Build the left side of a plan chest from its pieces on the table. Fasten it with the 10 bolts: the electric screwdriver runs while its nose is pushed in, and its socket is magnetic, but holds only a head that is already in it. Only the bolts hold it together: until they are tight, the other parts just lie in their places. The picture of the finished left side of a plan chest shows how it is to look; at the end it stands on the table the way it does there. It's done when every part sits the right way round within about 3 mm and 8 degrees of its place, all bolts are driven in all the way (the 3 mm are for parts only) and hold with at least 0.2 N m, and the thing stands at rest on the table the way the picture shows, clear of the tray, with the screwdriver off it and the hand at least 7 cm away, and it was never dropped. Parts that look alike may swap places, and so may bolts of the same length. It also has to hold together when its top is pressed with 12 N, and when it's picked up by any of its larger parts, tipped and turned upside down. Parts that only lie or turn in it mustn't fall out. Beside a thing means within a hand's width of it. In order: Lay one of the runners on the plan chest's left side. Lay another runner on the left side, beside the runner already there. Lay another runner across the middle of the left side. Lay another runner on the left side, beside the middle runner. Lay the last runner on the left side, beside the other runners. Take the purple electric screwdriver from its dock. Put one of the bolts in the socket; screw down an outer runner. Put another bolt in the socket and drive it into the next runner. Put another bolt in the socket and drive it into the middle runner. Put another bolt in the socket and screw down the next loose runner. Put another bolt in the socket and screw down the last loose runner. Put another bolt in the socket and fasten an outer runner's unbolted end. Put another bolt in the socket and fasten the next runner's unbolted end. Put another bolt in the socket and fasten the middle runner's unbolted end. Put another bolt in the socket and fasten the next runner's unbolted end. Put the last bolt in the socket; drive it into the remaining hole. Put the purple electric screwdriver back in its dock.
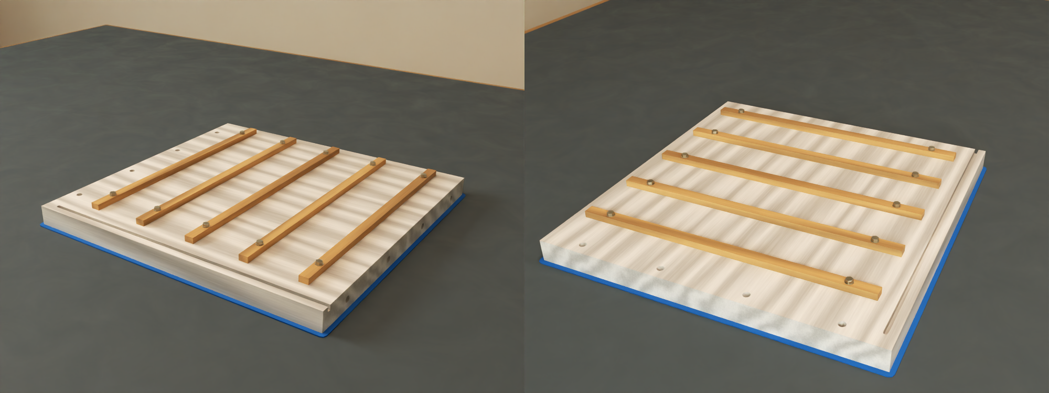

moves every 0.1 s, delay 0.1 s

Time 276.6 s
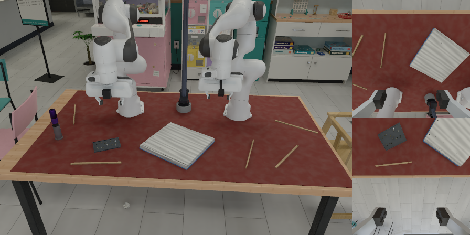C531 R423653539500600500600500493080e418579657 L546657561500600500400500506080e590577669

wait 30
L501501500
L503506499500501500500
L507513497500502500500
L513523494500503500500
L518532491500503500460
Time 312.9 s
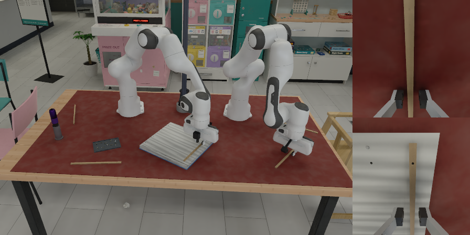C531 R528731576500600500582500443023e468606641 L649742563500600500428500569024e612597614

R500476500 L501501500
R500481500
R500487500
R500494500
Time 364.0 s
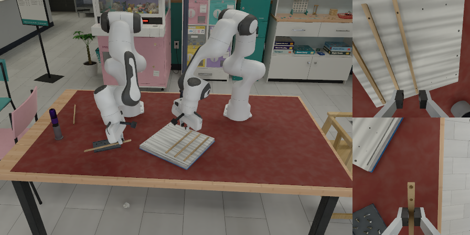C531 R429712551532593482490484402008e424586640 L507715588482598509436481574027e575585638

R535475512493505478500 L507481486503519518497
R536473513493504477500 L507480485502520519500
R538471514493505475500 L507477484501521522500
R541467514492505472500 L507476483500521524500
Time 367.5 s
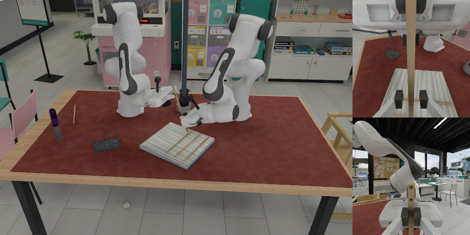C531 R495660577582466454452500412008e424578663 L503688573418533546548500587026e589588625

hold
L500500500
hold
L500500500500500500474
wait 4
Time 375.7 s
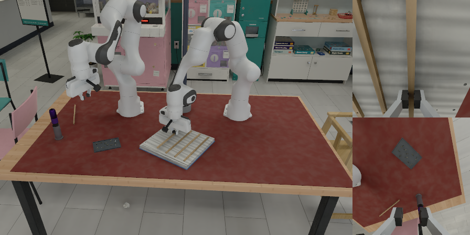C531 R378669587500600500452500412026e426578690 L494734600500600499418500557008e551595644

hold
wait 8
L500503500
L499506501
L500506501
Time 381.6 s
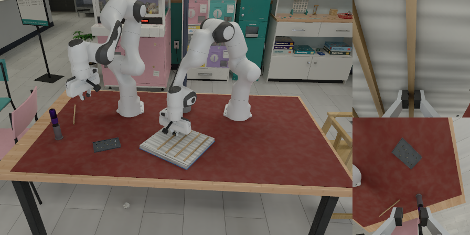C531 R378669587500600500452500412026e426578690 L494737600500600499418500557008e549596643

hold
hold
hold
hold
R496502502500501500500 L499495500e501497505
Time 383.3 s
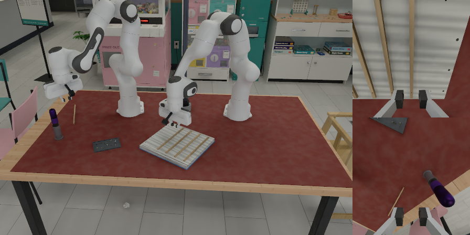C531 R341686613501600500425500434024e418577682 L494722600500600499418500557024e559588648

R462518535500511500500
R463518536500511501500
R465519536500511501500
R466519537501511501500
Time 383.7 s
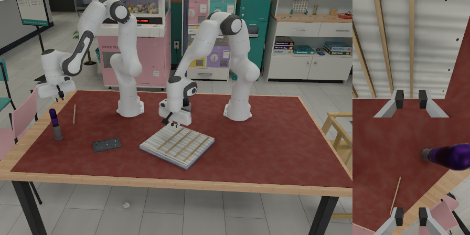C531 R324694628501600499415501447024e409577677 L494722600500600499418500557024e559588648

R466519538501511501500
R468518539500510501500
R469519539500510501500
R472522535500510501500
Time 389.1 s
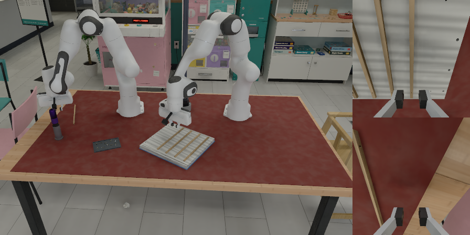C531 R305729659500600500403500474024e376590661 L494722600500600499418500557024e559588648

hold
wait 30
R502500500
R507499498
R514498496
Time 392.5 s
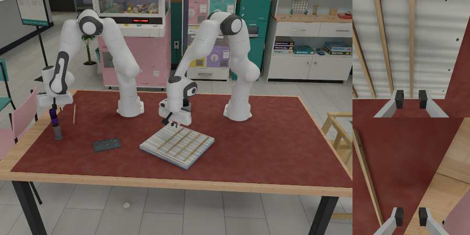C531 R305729660500600500403500474024e376590661 L494722600500600499418500557024e559588648

R524497493
R533497490
R540498488
R541500488
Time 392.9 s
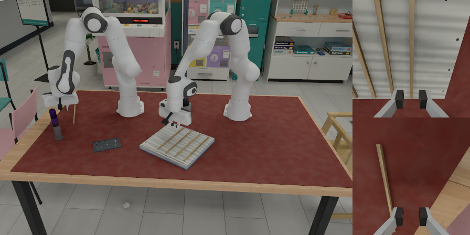C531 R316728656500600500403500475024e382587662 L494722600500600499418500557024e559588648

R534505491
R524511494
R514515496
R507516497
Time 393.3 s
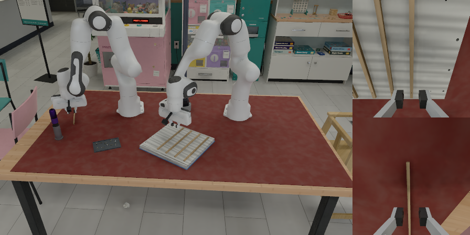C531 R330730653500600500403500474024e387584662 L494722600500600499418500557024e559588648

R502513499
R500510499
hold
hold
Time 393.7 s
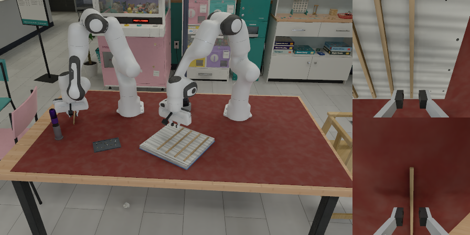C531 R330736652500600500403500474024e382587659 L494722600500600499418500557024e559588648

hold
R500500500
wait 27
R501500498
R501500496
R502500494
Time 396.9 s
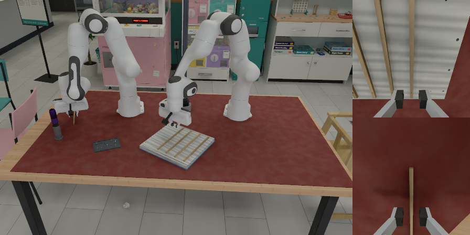C531 R330736652500600500403500474024e382588658 L494722600500600499418500557024e559588648

R502500492
R502500492
R502500493
R501500495
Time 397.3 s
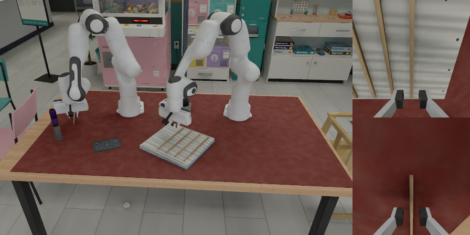C531 R331736649500600500403500475024e382588657 L494722600500600499418500557024e559588648

hold
R500500500
hold
hold
R500500500
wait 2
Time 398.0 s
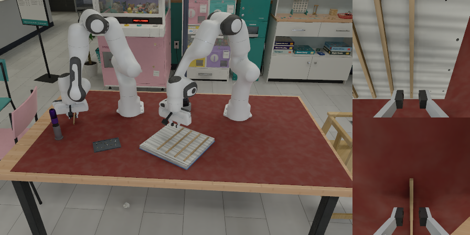C531 R332736648500600500403500474024e382588657 L494722600500600499418500557024e559588648

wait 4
R500501500
R500507499
R500512499
R501512500
R500508501
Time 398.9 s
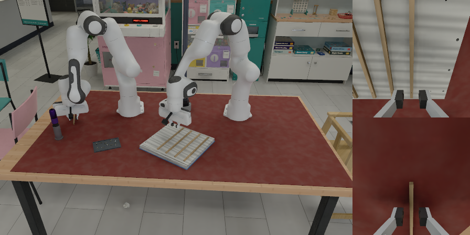C531 R332739647500600500403500474024e380590655 L494722600500600499418500557024e559588648

R500505500
R500504500
hold
hold
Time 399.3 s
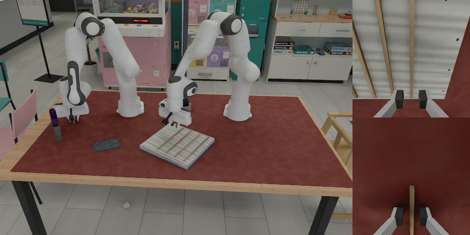C531 R332741647500600500403500474024e376592655 L494722600500600499418500557024e559588648

hold
hold
hold
R500500500500500500476
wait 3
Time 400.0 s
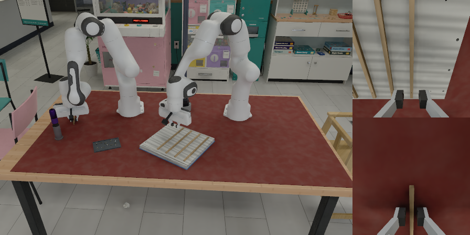C531 R332741647500600500403500474009e376592655 L494722600500600499418500557024e559588648

hold
hold
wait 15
R500495500
R500489500
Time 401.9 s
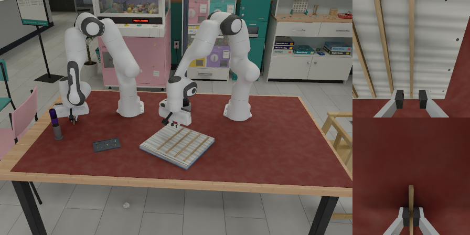C531 R332741647500600500403500474005e376592655 L494722600500600499418500557024e559588648

R499478499
R500468499500498499500
R502458495501496499500
R506452489502493498500
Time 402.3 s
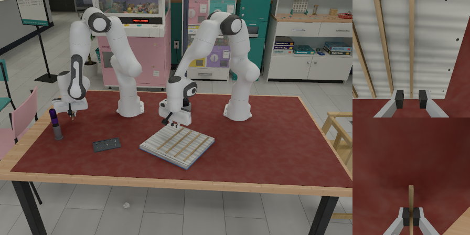C531 R332730647501600500404501473005e386586658 L494722600500600499418500557024e559588648

R509450483502489496500
R511450480502485495500e541488546
R512450476502483494500
R513451474503482494500
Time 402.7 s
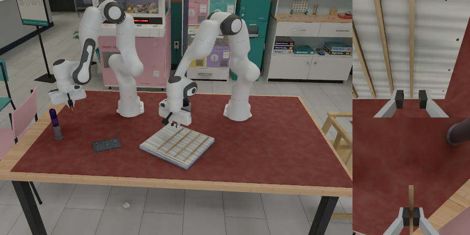C531 R336709639505600504410506456005e404578677 L494722600500600499418500557024e559588648

R513453473502482494500
R511454472502482493500
R513456469502481492500
R518460467501479491500
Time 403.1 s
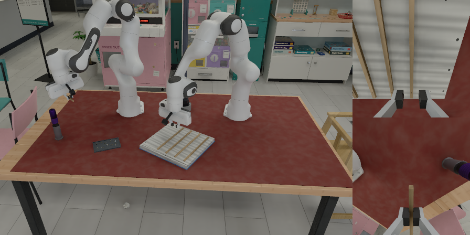C531 R341689628513599509426516434005e415577687 L494722600500600499418500557024e559588648

R523466464500476490500
R527473461500475488500
R531479459500473487500
R534483458499472486500
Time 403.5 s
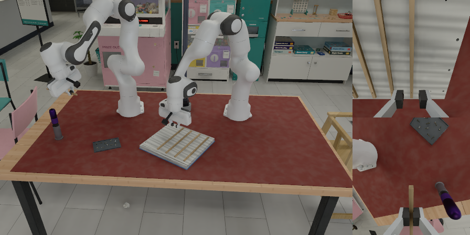C531 R351676613522596516457525413005e415577686 L494722600500600499418500557024e559588648

R537486459497472485500
R540490461497472484500
R542493464496473483500
R545496465495473483500
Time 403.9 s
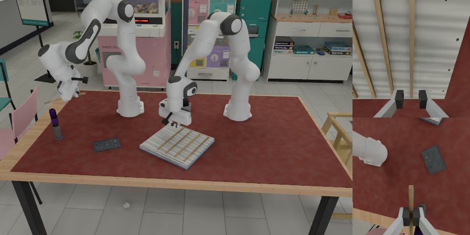C531 R367670597533591525502526403005e412577678 L494722600500600499418500557024e559588648

R548497467494474483500
R551498469494475482500
R552498473493476481500 L501498498500503500500
R552499476492476481500 L502495495500507501500
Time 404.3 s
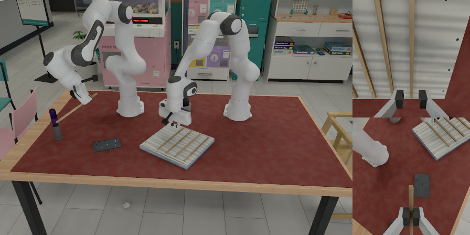C531 R387669584544584533543512411005e410578668 L494722600500600499418500557024e559588648

R553500479491477481500 L505490490498513502500
R555501481491478481500 L507485485497520503505
R555502483491479480500 L508481480496527504500
R556504485490480480500 L508477476495531504500
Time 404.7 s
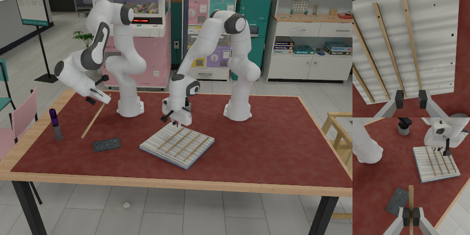C531 R410668576553575539571486431005e411579660 L496717595496600497434500575027e563587647

R556507489490481480500 L509476475494533504497
R556508492489482480500 L510475474493533503500
R556511494489483479500 L511475474492533503500
R556512496488484479500 L512475473491533502500
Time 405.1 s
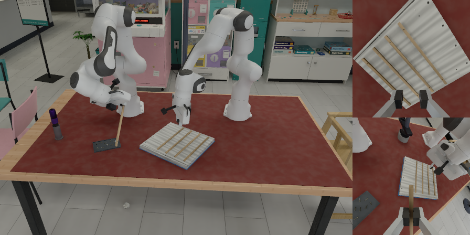C531 R433671572561565545579455458005e414581653 L500706584488599491478506597026e571583647

R555515499488485480500 L512476473490533502500
R554517501488486480500 L509476474490533501500
R551523505488488481500 L509476473489532500500
R548527508488489481500 L510476472489532500500
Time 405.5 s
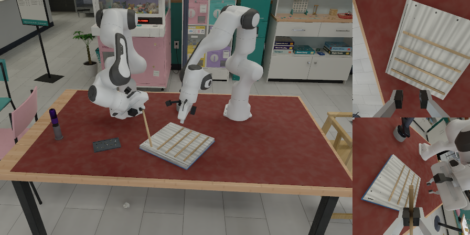C531 R456678571568554550568428486005e417583646 L504696572479597485528520594026e578581648

R547530510489490481500 L510477473488530500500
R546532511489490482500 L509479475488529500500
R542529510489491483500 L507487479490524499500
R537525509490493485500 L503497482492518499500
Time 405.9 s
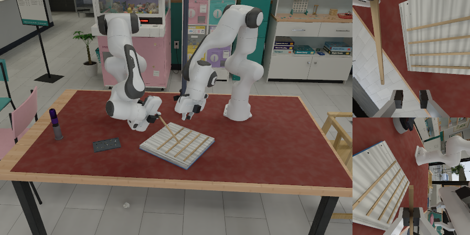C531 R475690576572544554547412509005e421588637 L508686561471594480565535567026e583580649

R530519506492496488500 L498507487495511499500
R522513505494497492500 L495515490498505499500
R511507502497499495500 L495517494499501500500
R505503501 L496514496
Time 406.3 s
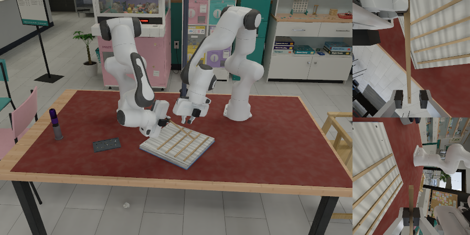C531 R486697579574538555531407521005e424592631 L507690556470593479575537555026e579581645

L498508498
R500500499499500500500 L499503500500500500500
hold
hold
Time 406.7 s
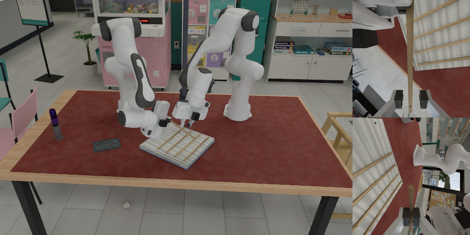C531 R487698579575538555530407522005e424592630 L507693555469593478575538555026e576583643

hold
hold
L500500500
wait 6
L500501500
L497505498
L494511495
L495512496e487506493
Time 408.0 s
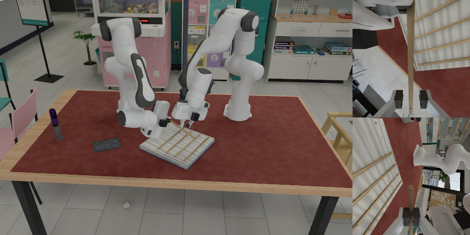C531 R487698579575538555530407522005e424592630 L506694554469593478575538555026e576583642

L497509497
L498505499
L499504500
hold
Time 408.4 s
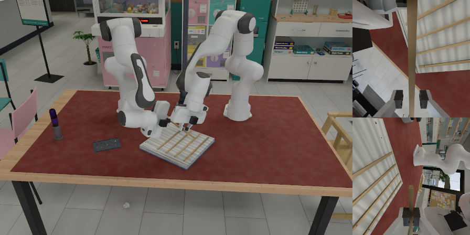C531 R487698579575538555530407522005e424592630 L505698553469593478575538555026e572585640

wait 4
L500500499500500500474
hold
hold
hold
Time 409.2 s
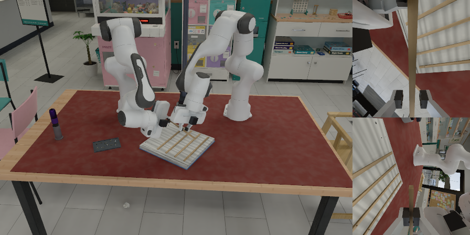C531 R487698579575538555530407522005e424592630 L504698553469593478575538555023e572585640

hold
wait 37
R500500500500500500521
hold
hold
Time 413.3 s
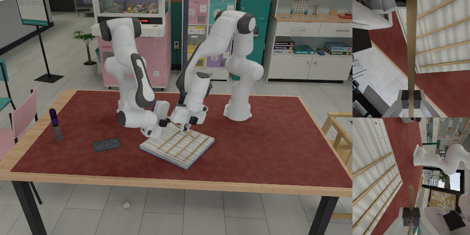C531 R487698579575538555530407522005e424592630 L504698553469593478575538555008e572585640

hold
hold
hold
R498499499
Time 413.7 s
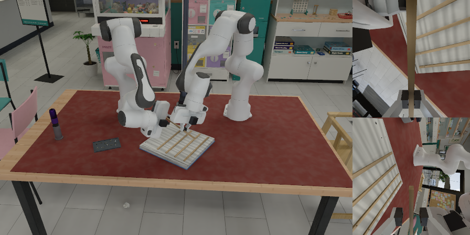C531 R487698579575538555530407522026e424592630 L504698553469593478575538555008e572585640

R495497497500501500500
R492494494499503500500 L500498501502500500500
R489490491498507498500 L500494502505499502500
R488487490496513496500 L499488503509497505500
